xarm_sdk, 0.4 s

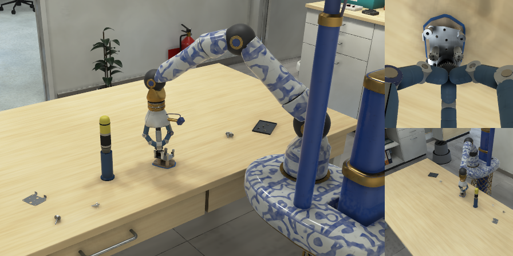R 492 274 66, -4 -3 -100, 1 100 -3, 3, tips 0 -10 133, 9 5 133, -8 5 133. Base. Camera -785 1140 884, 71 -56 -43, -61 -79 3
arm.set_servo_cartesian([492.3, 274.3, 65.7, -178.2, -2.5, 179.5])
arm.set_gripper_position(19)
arm.move_thumb(0.0, -9.8, 132.9)
arm.move_index(8.5, 4.6, 132.9)
arm.move_middle(-8.2, 4.6, 132.8)
base.move(0.0, 0.0, 0.0)

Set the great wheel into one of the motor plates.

arm.set_servo_cartesian([492.3, 271.6, 60.7, -178.2, -2.5, 179.5])
arm.set_gripper_position(0)
arm.move_thumb(0.0, 0.2, 125.8)
arm.move_index(-4.4, -3.2, 122.0)
arm.move_middle(2.8, -3.4, 122.8)
